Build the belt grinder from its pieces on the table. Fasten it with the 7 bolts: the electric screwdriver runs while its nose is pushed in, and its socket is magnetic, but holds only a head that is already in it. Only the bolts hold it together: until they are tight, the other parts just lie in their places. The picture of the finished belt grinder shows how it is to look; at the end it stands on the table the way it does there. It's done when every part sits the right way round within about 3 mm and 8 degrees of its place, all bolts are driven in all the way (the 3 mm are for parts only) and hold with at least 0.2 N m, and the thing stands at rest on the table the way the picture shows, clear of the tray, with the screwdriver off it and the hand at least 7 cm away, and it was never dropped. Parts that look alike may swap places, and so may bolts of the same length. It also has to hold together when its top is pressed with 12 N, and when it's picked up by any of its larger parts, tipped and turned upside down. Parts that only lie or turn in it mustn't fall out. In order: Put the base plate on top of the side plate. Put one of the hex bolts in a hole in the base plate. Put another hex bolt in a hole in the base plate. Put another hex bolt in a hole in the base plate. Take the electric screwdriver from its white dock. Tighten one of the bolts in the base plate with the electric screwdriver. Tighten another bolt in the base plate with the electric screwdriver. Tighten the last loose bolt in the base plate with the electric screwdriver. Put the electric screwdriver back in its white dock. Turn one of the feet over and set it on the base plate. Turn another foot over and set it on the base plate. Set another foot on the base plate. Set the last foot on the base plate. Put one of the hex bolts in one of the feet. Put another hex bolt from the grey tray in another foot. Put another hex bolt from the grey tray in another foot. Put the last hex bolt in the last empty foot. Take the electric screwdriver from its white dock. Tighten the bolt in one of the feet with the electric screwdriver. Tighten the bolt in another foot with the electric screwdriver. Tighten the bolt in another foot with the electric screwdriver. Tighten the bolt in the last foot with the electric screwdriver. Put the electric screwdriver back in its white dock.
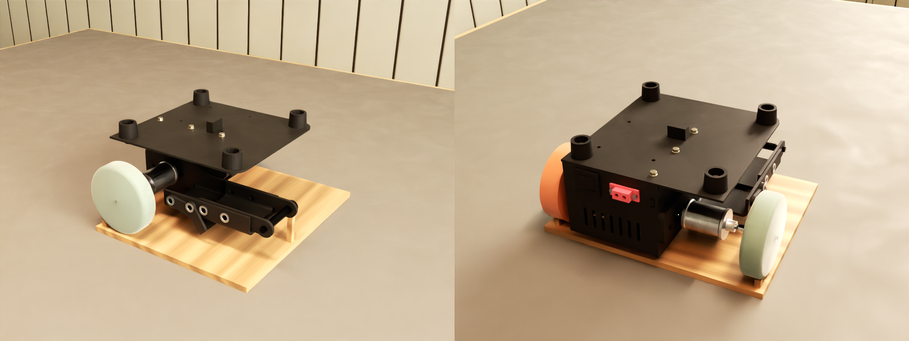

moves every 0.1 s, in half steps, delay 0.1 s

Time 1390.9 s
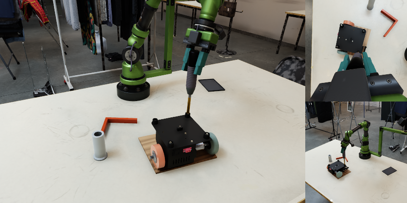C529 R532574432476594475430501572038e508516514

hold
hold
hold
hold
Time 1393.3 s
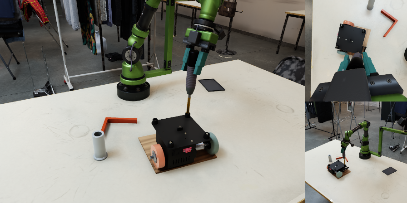C529 R532574432476594475430501572038e508516514

hold
hold
hold
hold
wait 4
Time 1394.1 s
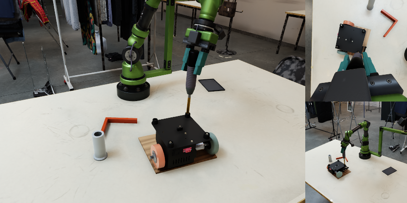C529 R532574432476594475430501572038e508516514

hold
R500502500
R500504500
R498506500
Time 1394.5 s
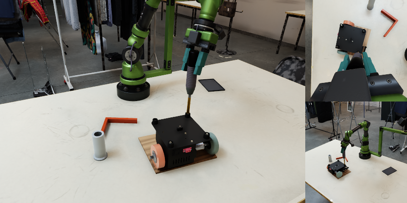C529 R532574432476594475430502572038e508516514

R498506500
R498506500
hold
R498506500
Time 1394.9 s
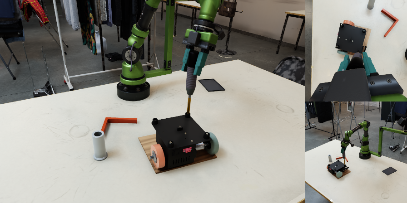C529 R532575432477594475430502572038e508516514

R498508500
hold
hold
R500506500
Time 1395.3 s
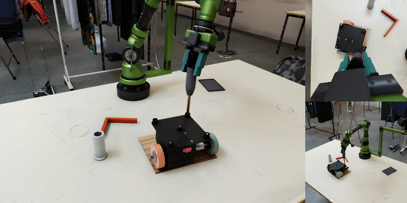C529 R532575432476594475430502572038e508516514

hold
hold
R500506500
hold
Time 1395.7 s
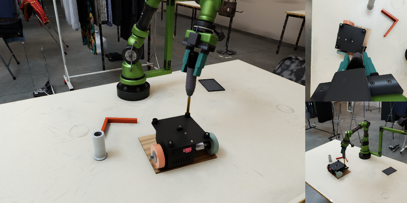C529 R532576432476594475430502572038e508516514

hold
hold
hold
R500506500
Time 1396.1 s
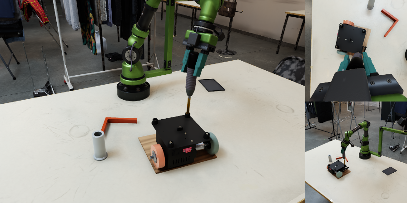C529 R532576432476594475430501572038e508516514

hold
R500506500
hold
R500506500
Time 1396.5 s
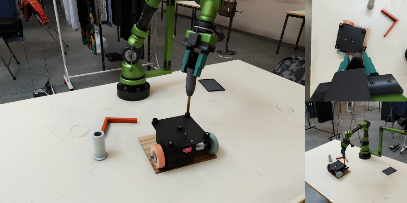C529 R532576432476594475430501572038e508516514

hold
R500506500
hold
hold
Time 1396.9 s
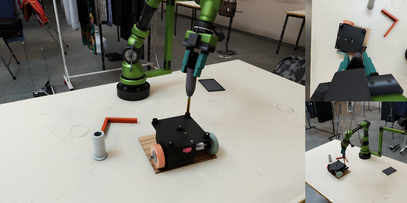C529 R532576432476594475430501572038e508516514

R500506500
hold
hold
hold
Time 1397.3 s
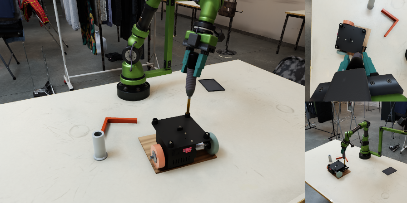C529 R532576432476594475430501572038e508516514

hold
R500506500
hold
hold
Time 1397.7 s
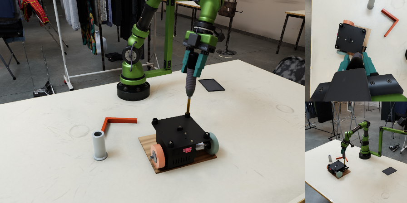C529 R532576432476594475430501572038e508516514

hold
R500506500
hold
hold
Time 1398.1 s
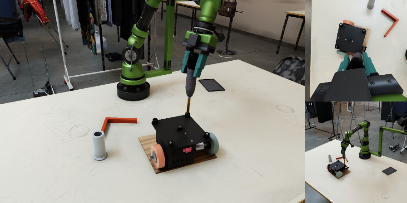C529 R532576432476594475430501572038e508516514

hold
R500506500
hold
hold
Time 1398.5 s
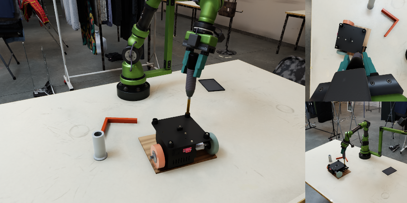C529 R532577432476594475430501572038e508516514

R500506500
hold
hold
hold
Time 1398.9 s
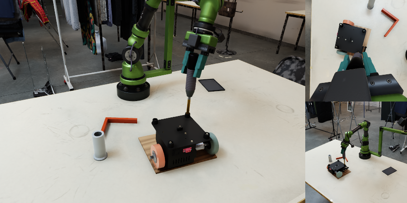C529 R532577432476594475430501572038e508516514

hold
R500506500
hold
hold
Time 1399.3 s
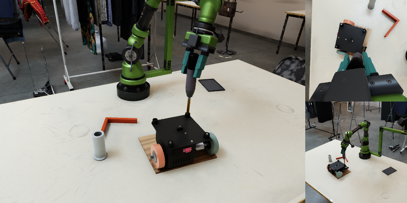C529 R532577431477594475429501571038e508516514

hold
R500508500
hold
R500506500
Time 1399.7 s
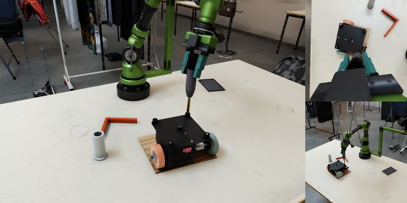C529 R532577431476594475430501572038e508516514

hold
hold
hold
Re464490477
hold
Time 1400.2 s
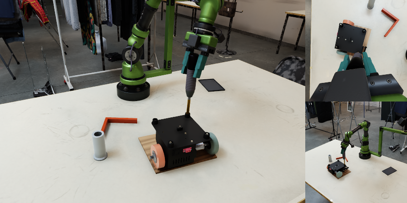C529 R532577431476594475430501572038e508516514

R498504500
hold
hold
hold
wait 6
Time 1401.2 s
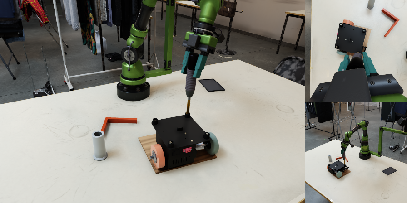C529 R532577431476594475430502572038e503514511

hold
hold
hold
hold
